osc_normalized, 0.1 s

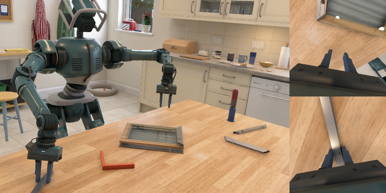R 634 -432 16, 20 -17 -96, -67 -75 -1, 28. L 436 333 131, 0 0 -100, -68 -73 0, 36. Base. Camera 1543 -730 614, -74 61 -28, 62 78 7

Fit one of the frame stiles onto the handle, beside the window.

[0.001, -0.003, 0.025, 0.000, 0.000, 0.000, 1.00, 0.002, -0.008, 0.006, -0.014, -0.003, 0.000, 0.16, 0.000, 0.000, 0.000]
